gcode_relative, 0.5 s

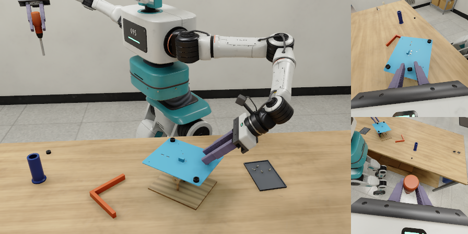R 433 -377 1134, 17 62 -77, 97 -26 0, 37. L 178 535 902, 53 -49 -69, -67 -74 0, 33. Base. Camera 701 1163 1503, -47 -73 -50, -84 54 0

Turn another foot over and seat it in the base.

T1 G91 G1 X0.0 Y0.0 Z0.0 A0.0 B0.0 C0.0 S27.8
T2 G91 G1 X4.9 Y-5.4 Z5.9 A35.7 B32.6 C10.6 S29.7
